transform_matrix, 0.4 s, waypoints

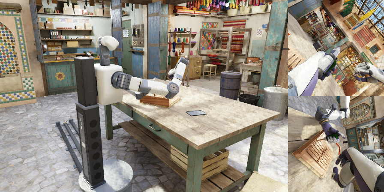R 659 -140 243, 47 17 -86, -34 94 0, 1, tips 17 35 106, 18 59 108, 6 43 74, -10 40 66, -21 39 60. L 592 -34 199, 61 -76 24, -74 -65 -18, 0, tips 67 -94 79, 21 -44 86, 5 -36 78, -11 -32 73, -28 -42 76. Base. Camera -670 -1299 609, 62 73 -28, 76 -64 -1
right matrix: -0.811 -0.344 0.472 0.659 -0.299 0.939 0.171 -0.140 -0.502 -0.003 -0.865 0.243; gripper: 0.001; thumb: 0.017 0.035 0.106; index: 0.018 0.059 0.108; middle: 0.006 0.043 0.074; ring: -0.010 0.040 0.066; little: -0.021 0.039 0.060
left matrix: -0.295 -0.739 0.606 0.592 0.065 -0.648 -0.759 -0.034 0.953 -0.184 0.239 0.199; gripper: 0.000; thumb: 0.067 -0.094 0.079; index: 0.021 -0.044 0.086; middle: 0.005 -0.036 0.078; ring: -0.011 -0.032 0.073; little: -0.028 -0.042 0.076
base: 0.000 0.000 0.000

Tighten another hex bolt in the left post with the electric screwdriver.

right matrix: -0.811 -0.344 0.473 0.659 -0.299 0.939 0.171 -0.140 -0.503 -0.003 -0.865 0.243; index: 0.018 0.059 0.107
left matrix: -0.292 -0.740 0.606 0.592 0.061 -0.647 -0.760 -0.034 0.955 -0.185 0.234 0.193; thumb: 0.064 -0.095 0.080; index: 0.021 -0.043 0.082; middle: 0.005 -0.037 0.073; ring: -0.011 -0.033 0.069; little: -0.028 -0.042 0.075
